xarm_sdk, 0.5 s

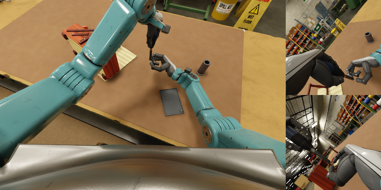R 551 -18 893, -11 98 15, 99 11 0, 4, tips 18 33 107, 18 61 107, 6 43 71. L 563 -26 1012, 6 7 -100, -90 42 -3, 24, tips 20 -18 125, 25 -58 126, 6 -55 126. Base. Camera 128 1 1354, 46 1 -89, 2 -100 0
right.set_servo_cartesian([550.9, -18.3, 893.2, 0.0, -81.3, -83.7])
right.set_gripper_position(32)
right.move_thumb(18.3, 33.3, 106.5)
right.move_index(18.2, 60.7, 107.3)
right.move_middle(6.3, 43.3, 70.7)
left.set_servo_cartesian([562.7, -26.0, 1012.2, -178.3, 4.9, -115.0])
left.set_gripper_position(211)
left.move_thumb(20.5, -17.9, 124.6)
left.move_index(25.3, -58.3, 126.0)
left.move_middle(6.0, -55.3, 125.7)
base.move(0.0, 0.0, 0.0)

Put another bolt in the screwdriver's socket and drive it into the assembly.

right.set_servo_cartesian([550.5, -18.2, 893.5, 0.0, -81.3, -83.8])
right.set_gripper_position(36)
right.move_thumb(18.2, 33.2, 106.6)
right.move_index(18.2, 60.6, 107.2)
right.move_middle(6.3, 43.5, 74.0)
left.set_servo_cartesian([561.9, -25.7, 1030.2, -178.4, 4.9, -115.0])
left.set_gripper_position(81)
left.move_thumb(20.0, -36.7, 120.6)
left.move_index(22.9, -50.7, 123.3)
left.move_middle(5.3, -43.1, 118.7)
